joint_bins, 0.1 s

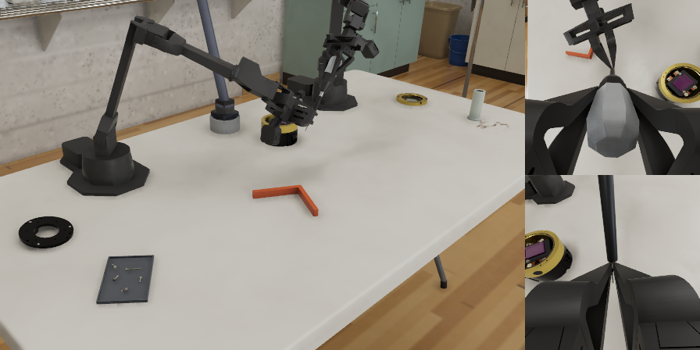R joints 44 20 95 58 43 94, 364 -15 130, -3 77 -64, 100 4 0, 2. L joints 43 7 83 26 65 -73, 359 84 252, 4 -58 -82, -93 26 -24, 33. Camera 1310 -1138 703, -63 63 -45, 70 71 2

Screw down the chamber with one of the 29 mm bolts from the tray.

128 128 128 128 128 128 0 128 128 128 128 128 153 111
